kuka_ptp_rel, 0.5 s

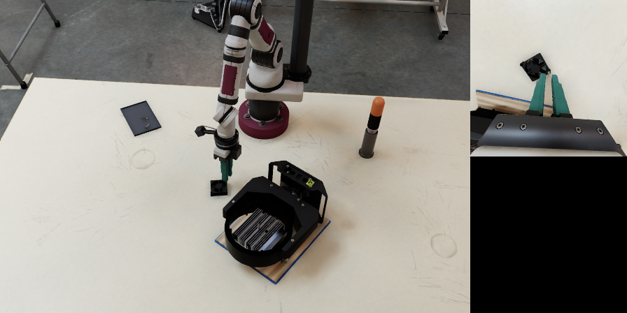R joints 18 29 130 -6 23 -90, 284 -95 43, 0 0 -100, -91 41 0, 12. Camera 1338 30 1267, -68 -6 -73, -9 100 0

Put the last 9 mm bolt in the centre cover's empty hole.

PTP_REL {A1 0.80, A2 2.55, A3 -0.02, A4 1.02, A5 -2.83, A6 -0.40}
